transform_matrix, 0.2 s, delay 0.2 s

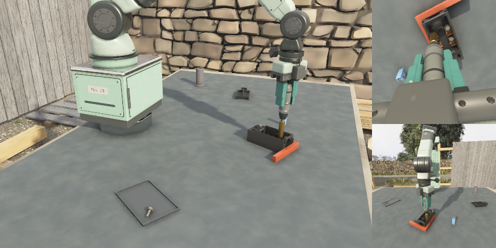R 554 46 151, -1 -1 -100, -61 -80 1, 31. Camera 638 -919 476, -36 84 -40, 92 39 -1
matrix: 0.796 -0.605 -0.010 0.554 -0.605 -0.796 -0.005 0.046 -0.005 0.010 -1.000 0.151; gripper: 0.031

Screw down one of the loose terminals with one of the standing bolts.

matrix: 0.796 -0.605 -0.003 0.553 -0.605 -0.796 0.005 0.047 -0.006 -0.002 -1.000 0.142; gripper: 0.021
